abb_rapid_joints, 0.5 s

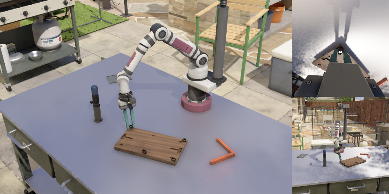R joints 18 45 97 12 46 62, 431 -71 45, 9 24 -97, -94 34 0, 18. Camera 1370 1070 1114, -58 -63 -52, -72 69 -3
MoveAbsJ [17.6,44.9,97.0,11.5,46.3,61.9], vmax, fine, tool0;
g_MoveTo 18.5;

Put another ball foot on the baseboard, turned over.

MoveAbsJ [17.5,45.6,96.8,12.0,45.7,61.9], vmax, fine, tool0;
g_MoveTo 0.0;
